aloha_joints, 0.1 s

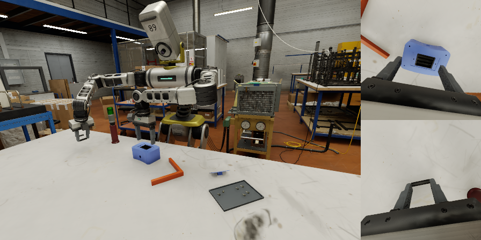R joints 91 69 -112 104 -107 85 -39, 385 -417 68, -9 -32 -94, -98 22 2, 42. L joints 81 18 -92 109 -100 88 81, 350 6 103, 0 0 -100, -18 -98 0, 87. Torso joints 377. Base. Camera 934 491 406, -86 -44 -28, -44 90 -5
[1.407, 0.312, -1.603, 1.896, -1.748, 1.538, 1.408, 0.79, 1.584, 1.203, -1.946, 1.821, -1.867, 1.492, -0.678, 0.38, 0.377, 0.000, 0.000, 0.000]

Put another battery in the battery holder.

[1.410, 0.442, -1.590, 1.985, -1.735, 1.547, 1.452, 0.80, 1.578, 1.169, -1.925, 1.957, -1.885, 1.483, -0.711, 0.29, 0.377, 0.000, 0.000, 0.000]
